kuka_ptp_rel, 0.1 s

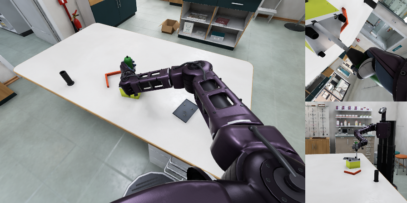R joints 77 22 -105 84 -5 -70 19, 671 -97 981, 69 -70 -19, 70 71 -10, 0, tips 12 37 100, 18 38 104, 5 28 99, -10 38 102, -24 40 90. Torso joints 696. Base. Head -18 54. Camera 121 -25 1408, 56 -18 -81, -31 -95 0

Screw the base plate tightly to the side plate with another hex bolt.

PTP_REL {A1 0.13, A2 -1.19, A3 -0.46, A4 -0.70, A5 0.33, A6 -0.91, A7 -1.48}
